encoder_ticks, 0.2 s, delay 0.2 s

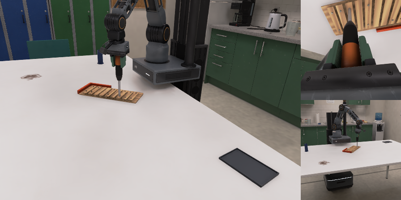R joints -35 20 112 -2 57 -10, 383 219 185, -10 -10 -99, 72 -69 0, 33. Torso joints 480. Base. Camera 726 1208 469, -42 -81 -41, -89 45 3
1651,2273,3317,2024,2694,1932,33,480,0,0,2048

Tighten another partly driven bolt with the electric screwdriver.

1652,2278,3321,2025,2687,1931,0,480,0,0,2048
